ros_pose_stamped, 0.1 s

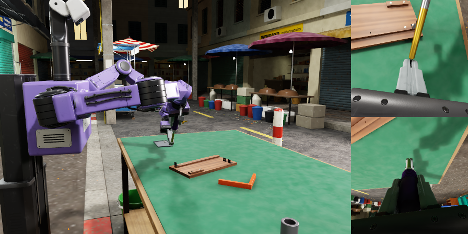R 518 148 983, 1 66 -76, -99 -9 -9, 31. L 520 263 857, 0 -70 -72, -100 -1 0, 2. Base. Camera 268 -1093 1203, 20 97 -15, 98 -20 0
right_pose: {position: {x: 0.5183, y: 0.1483, z: 0.9827}, orientation: {x: -0.703, y: 0.619, z: 0.229, w: 0.265}}
right_gripper: {position: 0.0312}
left_pose: {position: {x: 0.5199, y: 0.2629, z: 0.8572}, orientation: {x: 0.658, y: -0.652, z: 0.265, w: 0.266}}
left_gripper: {position: 0.0018}
base: {forward: 0.0000, left: 0.0000, turn_left: 0.000}

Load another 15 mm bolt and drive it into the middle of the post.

right_pose: {position: {x: 0.5201, y: 0.1470, z: 0.9815}, orientation: {x: -0.560, y: 0.749, z: 0.279, w: 0.218}}
right_gripper: {position: 0.0216}
left_pose: {position: {x: 0.5195, y: 0.2615, z: 0.8585}, orientation: {x: 0.657, y: -0.652, z: 0.266, w: 0.268}}
left_gripper: {position: 0.0000}
